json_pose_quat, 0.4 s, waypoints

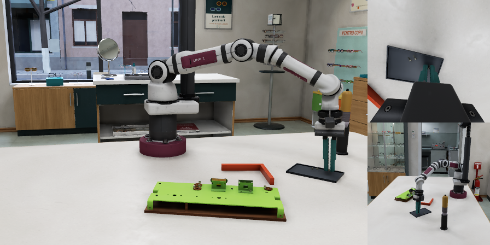R 355 449 24, 5 6 -100, 64 77 7, 6. Camera 1318 -231 385, -95 22 -20, 23 97 1
{"arm": {"position": [0.355, 0.449, 0.024], "rotation": [0.012, 0.338, 0.940, 0.034], "gripper": 0.006}}

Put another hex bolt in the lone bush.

{"arm": {"position": [0.359, 0.430, 0.030], "rotation": [0.016, 0.435, 0.900, 0.031], "gripper": 0.000}}
